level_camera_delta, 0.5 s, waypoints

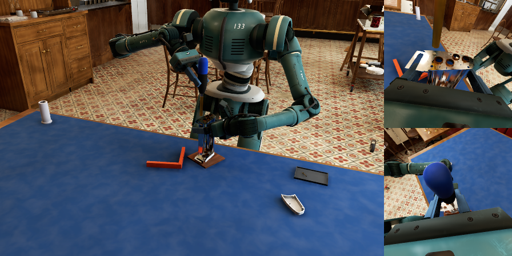R 37 351 1076, 57 64 -51, -65 -2 -76, 34. L 59 533 1095, -62 34 71, 75 0 66, 97. Base. Camera 670, 1 44 90, 100 -1 0

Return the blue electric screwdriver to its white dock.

R492478503500503500466 L508495491500500500503 B500500500
